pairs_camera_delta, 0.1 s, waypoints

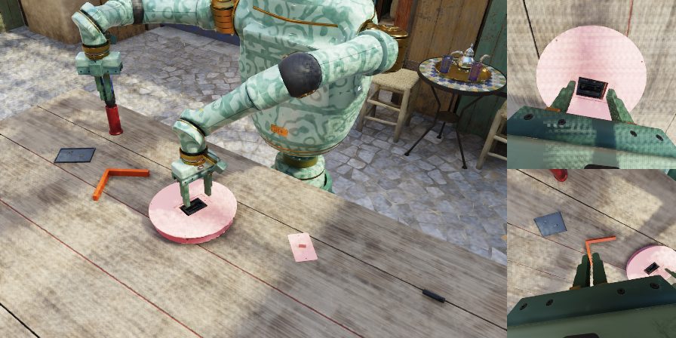R -417 -208 1253, -1 81 59, 100 -2 4, 7. L -148 72 1169, -2 81 59, -75 38 -54, 58. Base. Camera 836, 1 -80 -60

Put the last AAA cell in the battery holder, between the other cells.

R: position x=+1 y=+1 z=+0 rotation rx=+0.2 ry=-0.2 rz=-0.2 grip=+2 | L: position x=+12 y=-1 z=-9 rotation rx=+0.4 ry=-0.5 rz=-0.4 grip=+5 | base forward=+0 left=+1 turn_left=+0.0
